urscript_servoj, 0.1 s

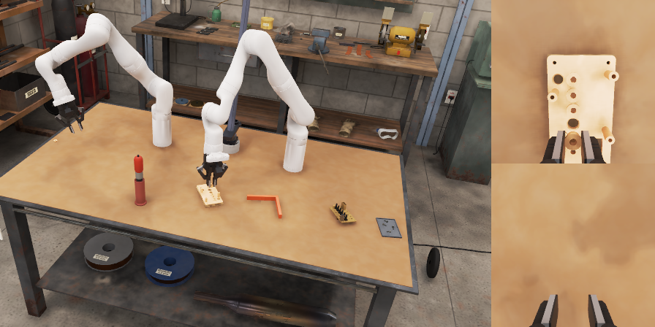R joints -32 41 48 99 -33 73 -48, 272 -661 125, -3 28 -96, 62 -75 -24, 29. L joints 51 38 16 104 -15 41 -61, 406 32 71, 0 -1 -100, 56 -83 1, 15. Camera 1915 461 1125, -84 -16 -52, -23 97 8
servoj([-0.5665, 0.7224, 0.8402, 1.7257, -0.5749, 1.2665, -0.8459]) # right
rq_move(170) # right
servoj([0.8912, 0.6562, 0.2761, 1.8077, -0.2645, 0.7095, -1.0591]) # left
rq_move(211) # left

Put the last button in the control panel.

servoj([-0.6209, 0.7511, 0.8445, 1.6906, -0.6017, 1.1812, -0.7841]) # right
servoj([0.8916, 0.6568, 0.2765, 1.8068, -0.2641, 0.7108, -1.0597]) # left
rq_move(231) # left
